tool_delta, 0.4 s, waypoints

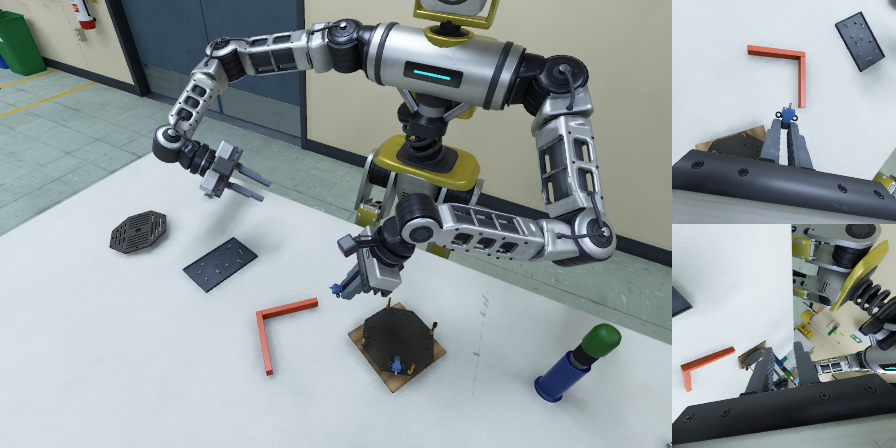R -150 490 633, 86 50 -4, 35 -53 77, 27. L 42 535 398, -45 89 3, -11 -8 99, 11. Base. Camera 658, 3 68 73, 100 -4 0

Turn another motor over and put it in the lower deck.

R578522436534544498500 L436460509503456529489 B500500500
